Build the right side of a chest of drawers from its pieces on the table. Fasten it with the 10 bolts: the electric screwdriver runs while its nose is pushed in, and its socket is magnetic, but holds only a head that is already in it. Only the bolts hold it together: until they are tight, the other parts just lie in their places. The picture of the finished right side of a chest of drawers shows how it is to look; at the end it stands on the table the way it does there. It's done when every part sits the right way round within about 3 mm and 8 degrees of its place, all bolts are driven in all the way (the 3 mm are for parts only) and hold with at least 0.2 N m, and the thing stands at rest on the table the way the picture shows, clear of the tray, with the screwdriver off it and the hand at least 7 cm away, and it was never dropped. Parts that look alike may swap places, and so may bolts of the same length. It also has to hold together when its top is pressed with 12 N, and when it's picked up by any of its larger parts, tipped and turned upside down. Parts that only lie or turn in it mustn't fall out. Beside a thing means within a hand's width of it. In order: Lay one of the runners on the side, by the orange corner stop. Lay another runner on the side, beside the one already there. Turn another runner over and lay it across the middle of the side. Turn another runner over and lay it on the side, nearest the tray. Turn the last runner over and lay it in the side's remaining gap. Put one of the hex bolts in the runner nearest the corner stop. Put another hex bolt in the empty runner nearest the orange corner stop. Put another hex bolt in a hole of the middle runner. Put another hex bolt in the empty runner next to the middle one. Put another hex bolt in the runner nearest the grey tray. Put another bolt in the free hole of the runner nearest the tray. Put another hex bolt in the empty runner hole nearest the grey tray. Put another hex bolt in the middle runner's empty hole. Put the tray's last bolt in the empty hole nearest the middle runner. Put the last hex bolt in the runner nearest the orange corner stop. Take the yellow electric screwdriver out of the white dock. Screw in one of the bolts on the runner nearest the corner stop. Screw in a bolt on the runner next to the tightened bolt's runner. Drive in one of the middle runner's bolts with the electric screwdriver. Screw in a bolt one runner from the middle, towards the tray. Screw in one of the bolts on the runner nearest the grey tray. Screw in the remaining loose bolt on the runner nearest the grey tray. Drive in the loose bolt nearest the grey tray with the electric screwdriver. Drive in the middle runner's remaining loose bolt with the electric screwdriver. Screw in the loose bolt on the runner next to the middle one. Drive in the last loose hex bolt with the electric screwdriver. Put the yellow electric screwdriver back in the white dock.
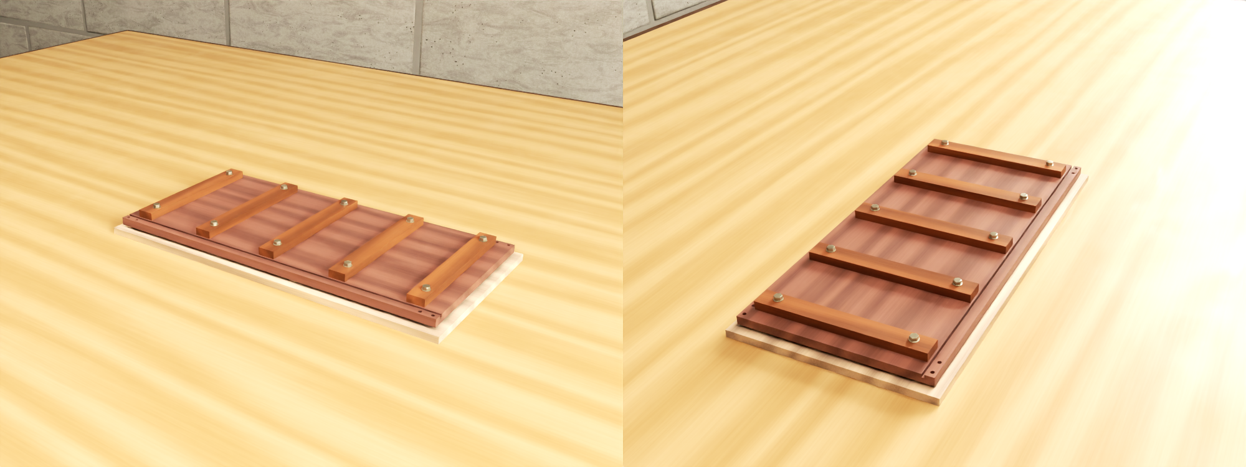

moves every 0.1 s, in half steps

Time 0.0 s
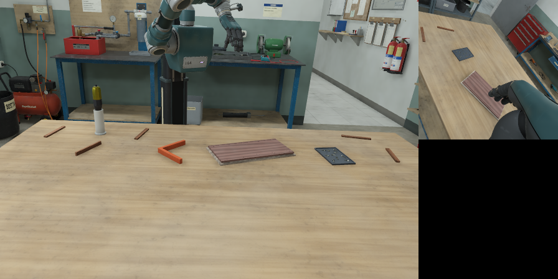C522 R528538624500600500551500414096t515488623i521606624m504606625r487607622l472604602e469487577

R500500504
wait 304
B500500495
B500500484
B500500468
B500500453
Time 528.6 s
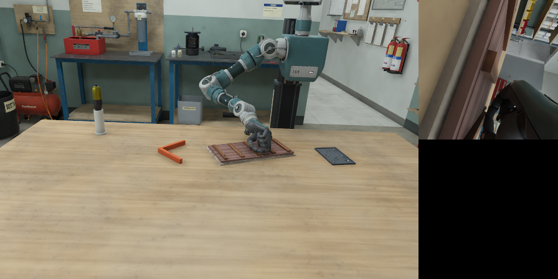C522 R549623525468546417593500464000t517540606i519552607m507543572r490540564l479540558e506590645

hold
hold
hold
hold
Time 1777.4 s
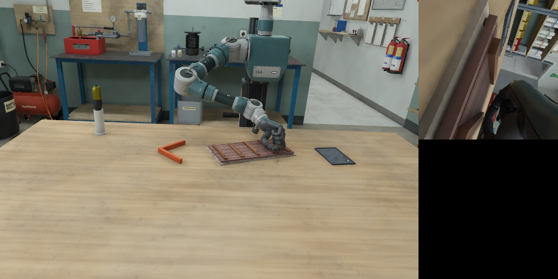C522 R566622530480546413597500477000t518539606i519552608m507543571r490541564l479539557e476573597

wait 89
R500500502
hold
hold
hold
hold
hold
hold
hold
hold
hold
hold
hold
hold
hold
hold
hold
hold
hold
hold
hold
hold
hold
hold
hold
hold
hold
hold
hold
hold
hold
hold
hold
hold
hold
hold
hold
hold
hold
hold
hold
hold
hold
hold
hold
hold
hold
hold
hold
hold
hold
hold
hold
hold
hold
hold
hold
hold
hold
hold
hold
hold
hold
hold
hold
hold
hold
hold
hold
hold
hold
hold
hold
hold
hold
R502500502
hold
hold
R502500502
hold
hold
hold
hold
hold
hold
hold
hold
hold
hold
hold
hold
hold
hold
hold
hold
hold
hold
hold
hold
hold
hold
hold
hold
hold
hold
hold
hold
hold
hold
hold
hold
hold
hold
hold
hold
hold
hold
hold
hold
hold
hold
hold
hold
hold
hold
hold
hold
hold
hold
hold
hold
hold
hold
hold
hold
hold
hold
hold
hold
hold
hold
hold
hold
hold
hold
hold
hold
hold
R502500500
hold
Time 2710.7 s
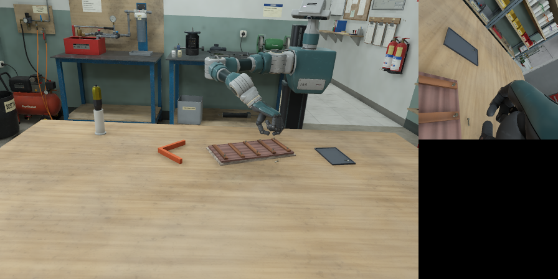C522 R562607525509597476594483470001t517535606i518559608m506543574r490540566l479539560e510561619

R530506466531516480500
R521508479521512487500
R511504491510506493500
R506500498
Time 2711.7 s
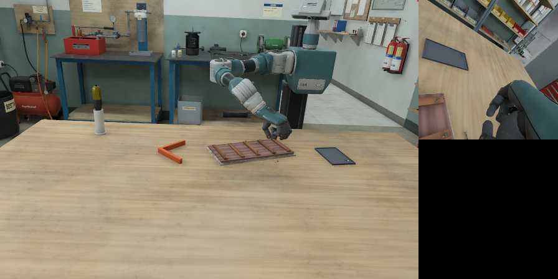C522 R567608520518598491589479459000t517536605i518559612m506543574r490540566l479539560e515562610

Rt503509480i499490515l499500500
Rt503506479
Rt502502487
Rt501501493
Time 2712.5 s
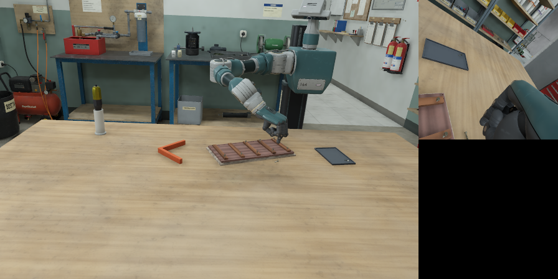C522 R567608520518598491589479459000t521544580i518546624m506543574r490540566l478539560e515562611

Ri499501501
Ri499502501
hold
hold
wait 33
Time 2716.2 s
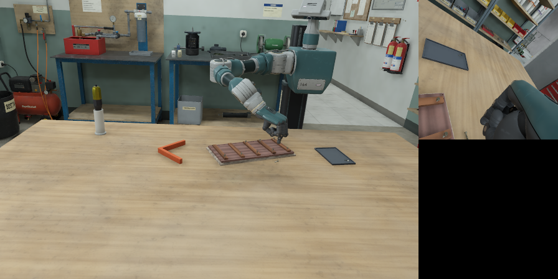C522 R567608520518598491589479459000t521544580i517548625m506543574r490540566l478539560e515562611

R500510502
R500528502
R500544502
R502550502
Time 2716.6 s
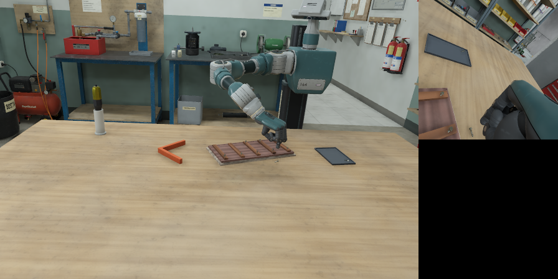C522 R566614520518598491589479459000t521544580i517548625m506543574r490540566l478539560e515564610

R502548502
R504542502
R502526502
R502510502
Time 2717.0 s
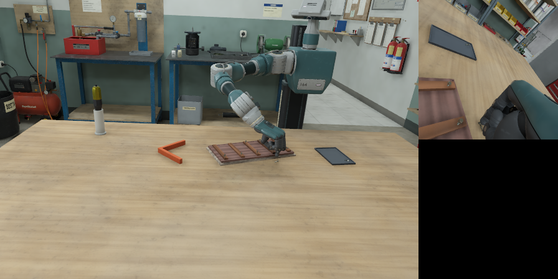C522 R567622520518598491589479459000t521544580i517548625m506543574r490540566l478539560e516567610

hold
hold
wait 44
R500504504
R497512508
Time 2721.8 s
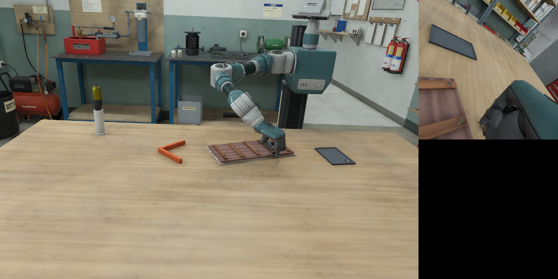C522 R567622520518598491589479459000t521544580i517548625m506543574r490540566l478539560e516567610

R497516508
R498514506
R502510502
R504508502
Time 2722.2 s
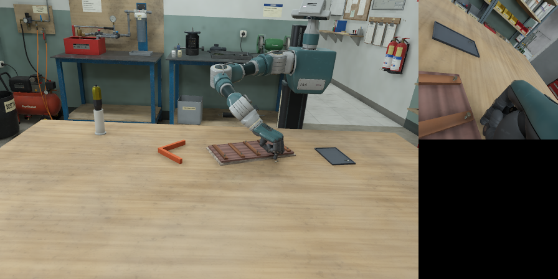C522 R566625521518598491589479459000t521544580i517548625m506543574r490540566l478539560e516569611

R506504498
R506502496
R508500493
R508498493
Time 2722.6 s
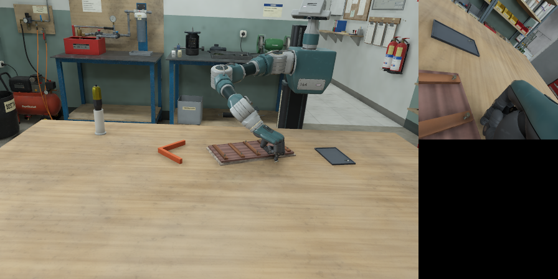C522 R567626520519598491589479459000t521544580i517548624m506543574r490540566l478539560e517569610

R509498491
R507498491
R505498492
R503498492
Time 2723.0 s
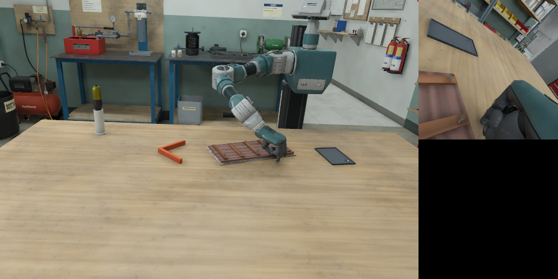C522 R568626518518598491589480459000t521544580i517548624m506543574r490540566l478539560e518569608

R505498492
R503498492
R503498492
R501498492
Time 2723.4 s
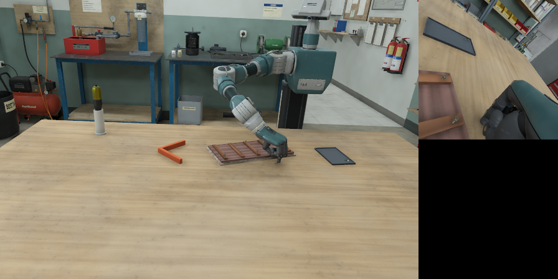C522 R568626516518598491589479459000t521544580i517548624m506543574r490540566l478539560e520570606

R499498492
R499498492
R499500492
R497500492
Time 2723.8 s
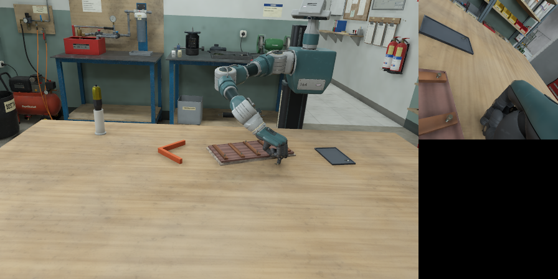C522 R568626514519598491589479459000t521544580i517548624m506543574r490540566l478539560e521570604

R495500492
R493500492
R494500494
R494500494
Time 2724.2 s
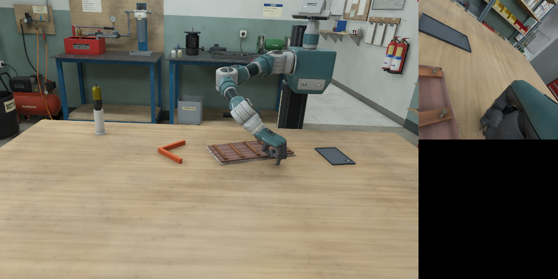C522 R566626512519598491589479459000t521544580i517548625m506543574r490540566l478539560e522570603

R494498494
R494498496
R492498497
R492498499
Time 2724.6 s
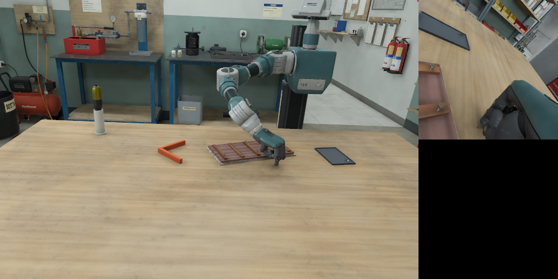C522 R565626511518598491589479459000t521544580i517548625m506543574r490540566l478539560e523570602

R494498498
R494498500
R496498500
R496498502
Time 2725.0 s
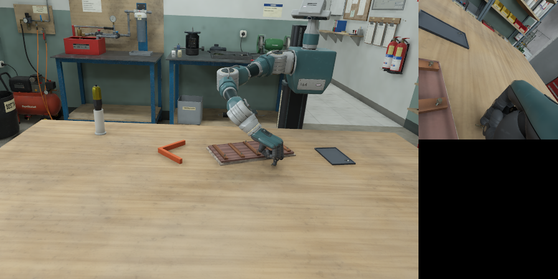C522 R563626510518598491589479459000t521544580i517548625m506543574r490540566l478539560e523571602

R498500502
hold
hold
hold
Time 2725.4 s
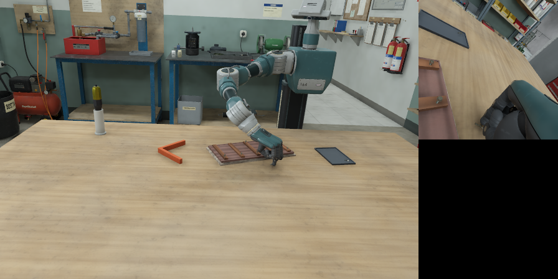C522 R563626510519598491589479459000t521544580i517548625m506543574r490540566l478539560e523571602

hold
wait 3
R502494502
R506488502
R504478498
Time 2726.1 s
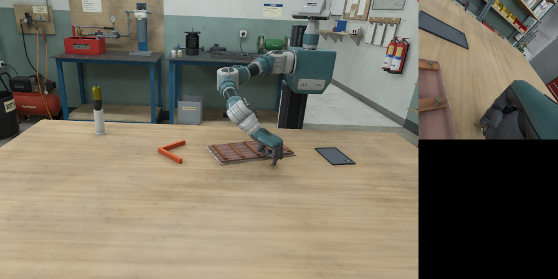C522 R563625510518598491589480459000t521544580i517548625m506543574r490540566l478539560e523570602

R502470494
R495466488
R493466486
R493474490
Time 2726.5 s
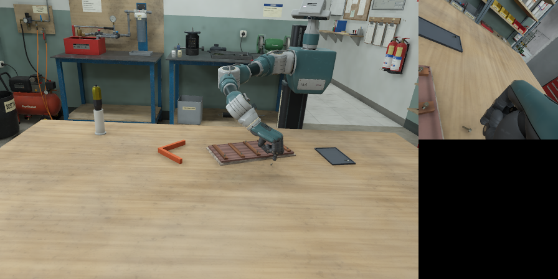C522 R562619508518598491589479459000t521544580i517548625m506543574r490540566l478539560e524568600

hold
R500496502
hold
R502498502
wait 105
R506492504
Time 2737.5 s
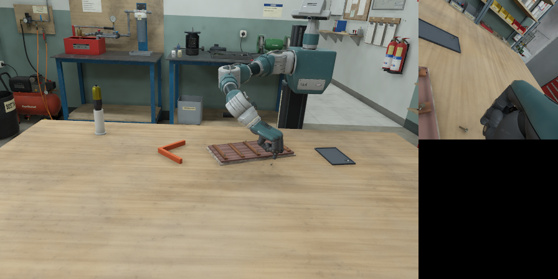C522 R561618507518598491589479459000t521544580i517548625m506543574r490540566l478539560e525567599

R518480507
R537470510
R565466516
R588472522
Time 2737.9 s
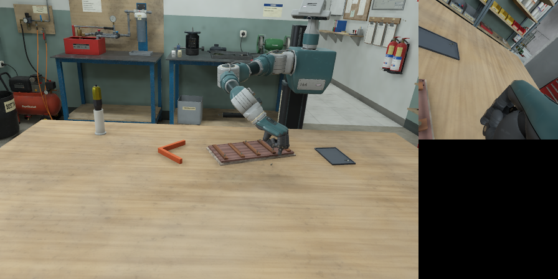C522 R568613509518598491589479459000t521544580i517548625m506543574r490540566l478539560e523565600

R602480525
R606488525
R608494527
R608498527
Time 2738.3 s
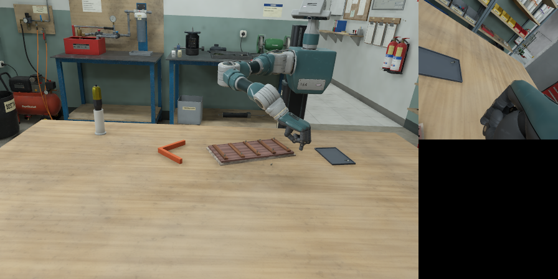C522 R589611514518598491589480459000t521544580i517548625m506543574r490540566l478539560e524563600

R610500525e520488477
R610506525
R608508527
R604508527
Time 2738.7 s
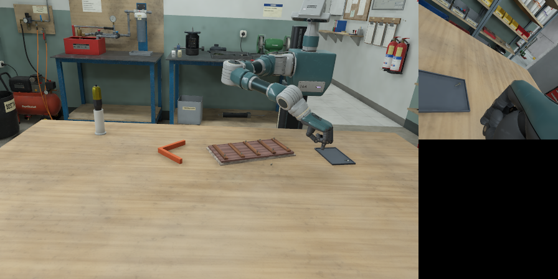C522 R610612519518598491589480459000t521544580i517548625m506543574r490540566l478539560e529560594

R604512527
R604516527
R600522525500500498500
R586528520
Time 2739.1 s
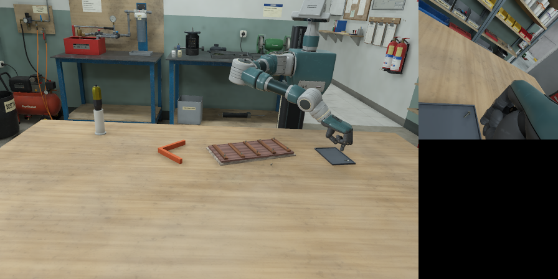C522 R628614523518598491589480459000t521544580i517548625m506543574r490540566l478539560e538558587

R559532514
R533524508
R514514505
hold
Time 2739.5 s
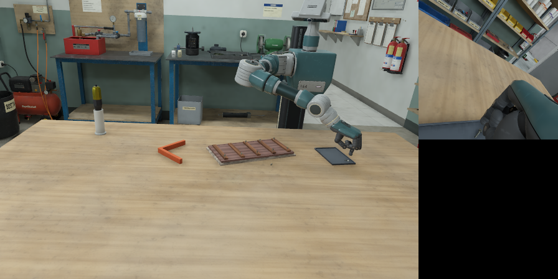C522 R639620525519598491589479459000t521544580i517548625m506543574r490540566l478539560e543559584

R502500502
hold
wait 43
R502500504
R500504504
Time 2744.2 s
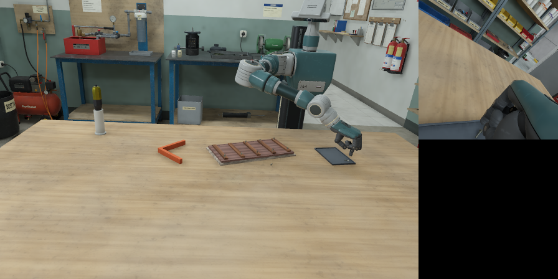C522 R639620525519598491589479459000t521544580i517548625m506543574r490540566l478539560e543559584

R498508506
R498512506
R500510506
R500508504
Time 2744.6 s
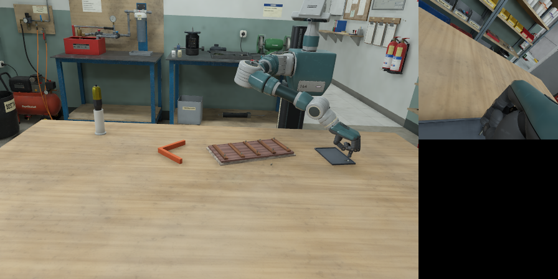C522 R638622526519598491589479459000t521544580i517548625m506543574r490540566l478539560e542560584

R502506502
R502508502
R502508502
R502508502
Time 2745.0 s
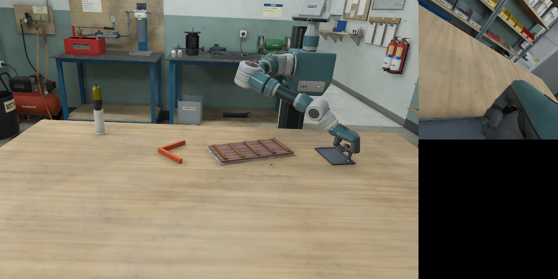C522 R638624526519598491589479459000t521544580i517548625m506543574r490540566l478539560e542560584

R502506502
R502506502
R502506502
R502506502
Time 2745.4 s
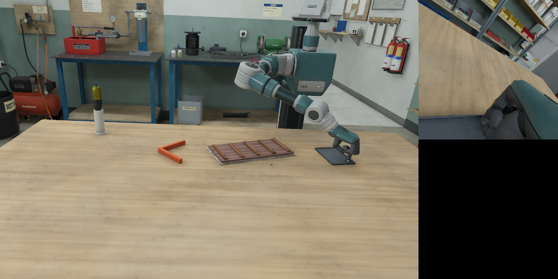C522 R638625526519598491589479459000t521544580i517548625m506543574r490540566l478539560e543561584

R502500502
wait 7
R500498500
R498498498
R496498496
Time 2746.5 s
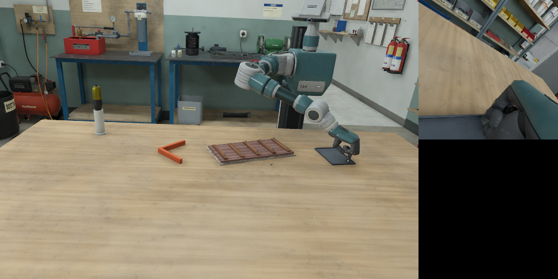C522 R638625526519598491589479459000t521544580i517548625m506543574r490540566l478539560e543561584

R496498494
R496498494
R496500494
R496500494
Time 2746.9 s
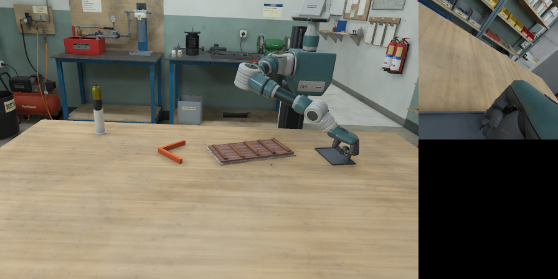C522 R637625524519598491589479459000t521544580i517548625m506543574r490540566l478539560e542562584

R496498494
R496498494
R494498496
R494500498
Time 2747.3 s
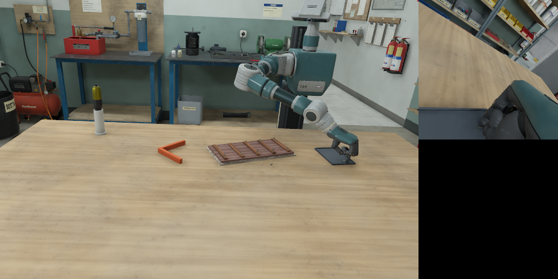C522 R636625523519598491589479459000t521544580i517548625m506543574r490540566l478539560e542563585

R494500498
R496500498
R496498500
R496498500
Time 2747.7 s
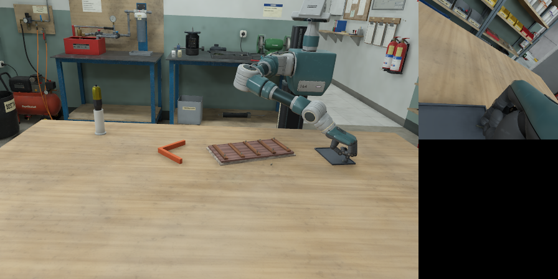C522 R634625522519598491589479459000t521544580i517548625m506543574r490540566l478539560e541564585

hold
hold
hold
hold
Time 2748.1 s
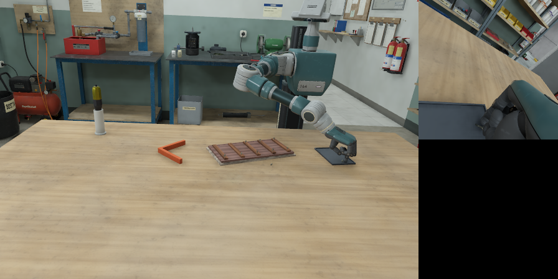C522 R634625522519598491589479459000t521544580i517548625m506543574r490540566l478539560e541564585

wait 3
R502496504
R504490504
R504482502
R502476498
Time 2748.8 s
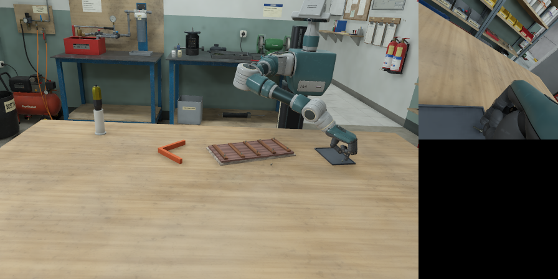C522 R634623522519598491589479459000t521544580i517548625m506543574r490540566l478539560e541563585

R497470492
R493462486
R491458485
R493462488
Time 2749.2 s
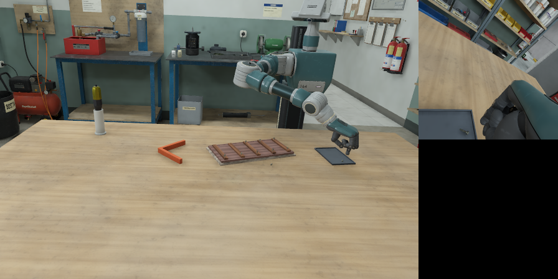C522 R632616519519598491589479459000t521544580i517548625m506543574r490540566l478539560e541560585

R497474492
hold
hold
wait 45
Rt500501503i500504501
